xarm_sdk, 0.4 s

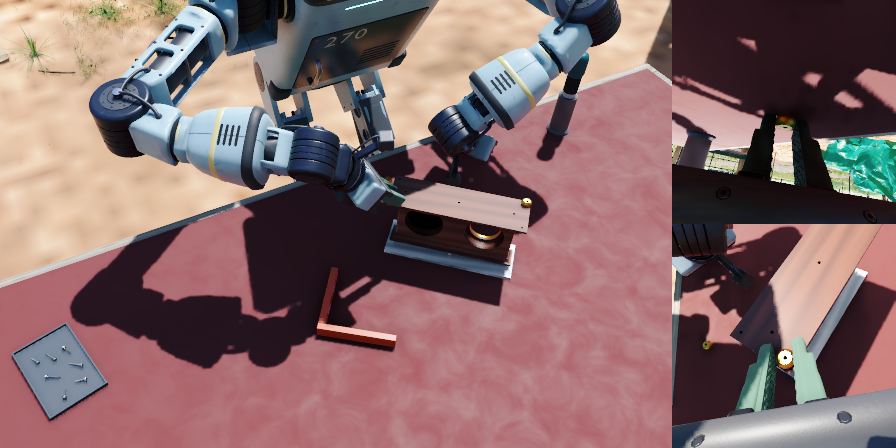R 487 -150 903, 0 71 -71, 100 0 0, 17. L 336 143 776, -36 60 -71, -86 -50 0, 17. Base. Camera 1165 -598 1727, -60 30 -74, 44 90 0
right.set_servo_cartesian([487.1, -149.6, 903.3, -179.9, -44.9, 90.1])
right.set_gripper_position(128)
left.set_servo_cartesian([336.2, 143.0, 775.7, 179.6, 44.5, -60.0])
left.set_gripper_position(130)
base.move(0.0, 0.0, 0.0)

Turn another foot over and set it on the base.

right.set_gripper_position(228)
left.set_servo_cartesian([336.1, 142.9, 775.7, 179.6, 44.5, -60.0])
left.set_gripper_position(3)
